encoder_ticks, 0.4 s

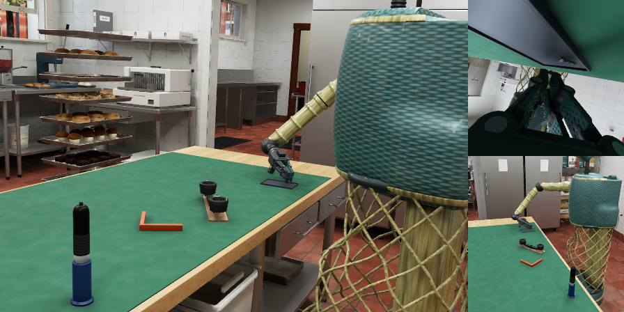R joints 88 47 46 80 -28 -92 38, 575 -341 49, -79 48 -39, -52 -85 0, 6. Torso joints 731. Base. Camera -456 1397 523, 60 -78 -20, -78 -62 5
3046,2587,2567,2954,1730,999,2479,6,731,0,0,2048

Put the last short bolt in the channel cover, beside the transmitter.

3131,2574,2561,3066,1699,1110,2574,0,722,0,0,2048
